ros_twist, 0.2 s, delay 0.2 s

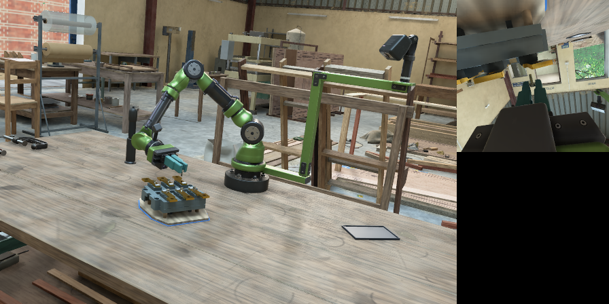R 343 -54 122, 17 97 -19, -98 18 3, 11. Camera 1481 820 532, -83 -51 -23, -54 83 10

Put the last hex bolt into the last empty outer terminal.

twist: {linear: {x: 0.000, y: -0.002, z: -0.001}, angular: {x: 0.00, y: 0.00, z: 0.00}}
gripper: {position: 0.000}
